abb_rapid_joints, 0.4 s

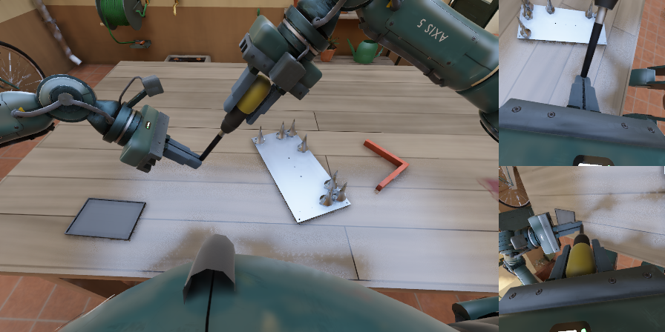R joints 84 40 -62 110 -74 78 71, 413 -36 262, 0 61 -79, 0 -79 -61, 35. L joints 84 52 -87 114 -68 52 -37, 413 61 153, -1 -70 -71, -100 0 1, 2. Torso joints 305. Base. Camera 107 -10 470, 66 -8 -75, -13 -99 0
T_ROB_R: MoveAbsJ [83.9,39.6,-62.2,109.5,-73.5,78.5,70.7], vmax, fine, tool0;
T_ROB_R: g_MoveTo 34.6;
T_ROB_L: MoveAbsJ [84.5,52.2,-87.0,114.2,-68.2,51.9,-36.6], vmax, fine, tool0;
T_ROB_L: g_MoveTo 1.7;
Set_torso [304.9];
Set_base [0.0,0.0,0.0];

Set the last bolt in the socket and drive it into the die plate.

T_ROB_R: MoveAbsJ [83.9,39.5,-62.2,109.5,-73.5,78.5,70.7], vmax, fine, tool0;
T_ROB_R: g_MoveTo 0.8;
T_ROB_L: MoveAbsJ [84.5,52.1,-87.0,114.2,-68.3,51.8,-36.4], vmax, fine, tool0;
T_ROB_L: g_MoveTo 16.7;
Set_base [0.0,-0.1,0.0];
